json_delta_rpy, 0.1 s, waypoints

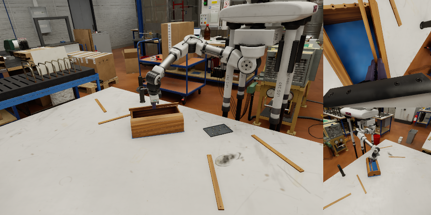R 576 -433 138, -26 -29 -92, -61 -69 39, 5. Base. Camera 1409 349 661, -69 -59 -42, -63 77 -5

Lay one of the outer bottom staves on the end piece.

{"arm": {"position": {"x": -5.3, "y": -7.6, "z": -8.9}, "rotation": {"roll": -17.3, "pitch": 14.5, "yaw": -2.2}, "grip": 0.04}, "base": {"forward": 0.0, "left": -0.2, "turn_left": 0.0}}
